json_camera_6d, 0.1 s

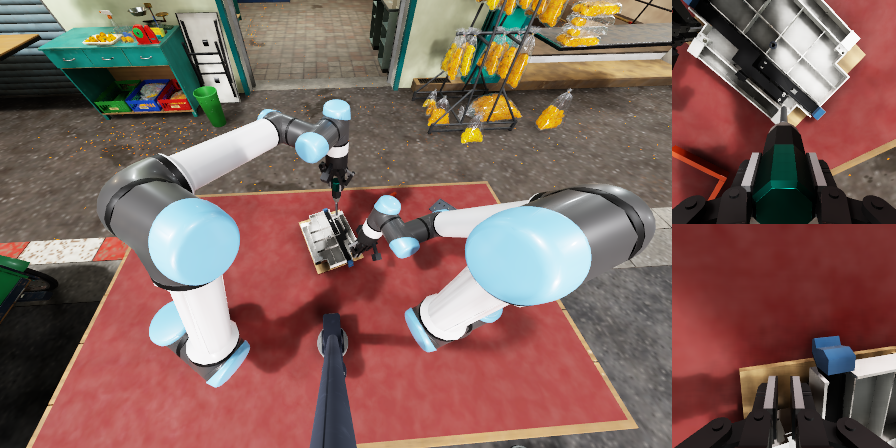R 87 117 909, -28 63 73, -89 12 -45, 9. L 2 -150 846, 0 58 81, -90 -36 25, 33. Camera 852, 0 -56 -83
{"right": {"position": [0.087, 0.117, 0.909], "rotation": [0.370, 0.769, -0.521, -0.886, 0.122, -0.448], "gripper": 0.009}, "left": {"position": [0.002, -0.150, 0.846], "rotation": [-0.441, 0.728, -0.525, -0.897, -0.361, 0.255], "gripper": 0.033}}

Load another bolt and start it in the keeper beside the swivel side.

{"right": {"position": [0.086, 0.119, 0.913], "rotation": [0.370, 0.770, -0.520, -0.884, 0.120, -0.452], "gripper": 0.010}, "left": {"position": [0.002, -0.149, 0.848], "rotation": [-0.441, 0.729, -0.524, -0.897, -0.360, 0.256], "gripper": 0.000}}
